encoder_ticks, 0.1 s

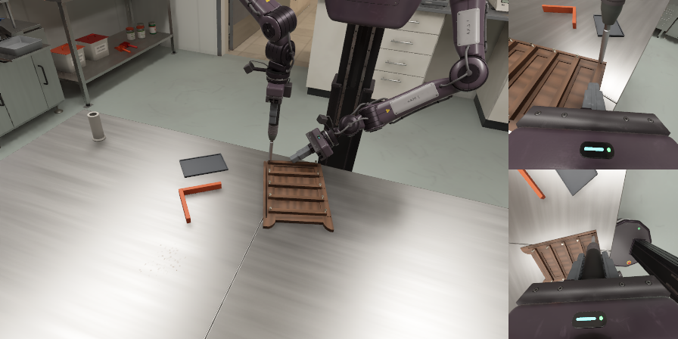R joints 92 49 -122 118 -62 -13 57, 358 -203 952, 0 -2 -100, -99 -16 0, 31. L joints 28 21 -104 79 19 -12 -139, 330 -126 795, 40 -72 -56, -87 -49 0, 0. Torso joints 874. Base. Camera 1320 39 1490, -76 -23 -60, -32 95 4
3091,2601,659,3395,1340,1894,2695,31,2370,2284,866,2947,2259,1911,470,0,874,0,0,2048

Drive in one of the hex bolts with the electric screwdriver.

3086,2606,657,3388,1350,1897,2683,0,2369,2279,865,2933,2242,1901,475,0,873,0,0,2048
